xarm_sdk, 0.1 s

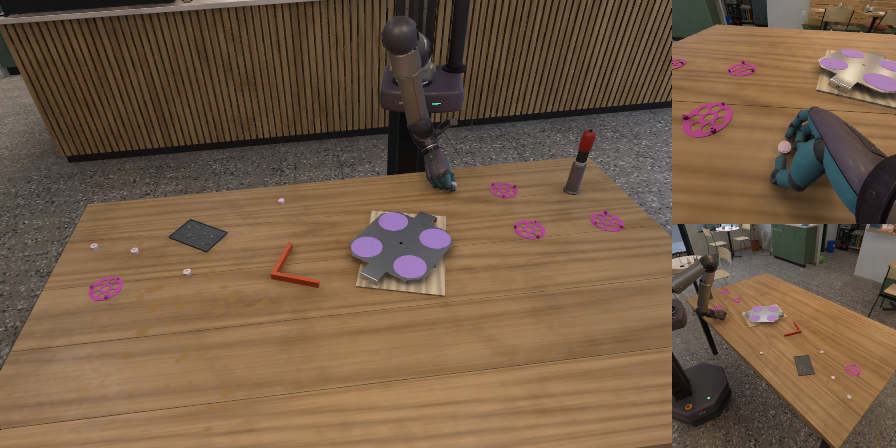R 369 157 -3, 1 55 -83, 100 0 1, 17, tips 17 24 106, 17 70 107, 6 43 74, -10 40 66, -22 40 59. Base. Camera 1681 -10 877, -77 -14 -62, -14 99 -4
arm.set_servo_cartesian([368.6, 156.8, -2.6, 179.6, -33.5, 90.0])
arm.set_gripper_position(154)
arm.move_thumb(17.1, 24.1, 106.3)
arm.move_index(17.2, 69.7, 107.2)
arm.move_middle(6.3, 43.4, 74.0)
arm.move_ring(-9.8, 40.2, 65.7)
arm.move_little(-21.6, 39.6, 59.4)
base.move(0.0, 0.0, 0.0)

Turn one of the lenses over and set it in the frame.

arm.set_servo_cartesian([368.5, 155.8, -3.3, 179.7, -26.0, 89.9])
arm.set_gripper_position(158)
arm.move_thumb(16.8, 23.9, 106.3)
arm.move_index(17.1, 70.1, 107.7)
arm.move_middle(6.3, 43.7, 73.6)
arm.move_ring(-9.8, 40.2, 65.5)
arm.move_little(-20.9, 39.4, 59.7)
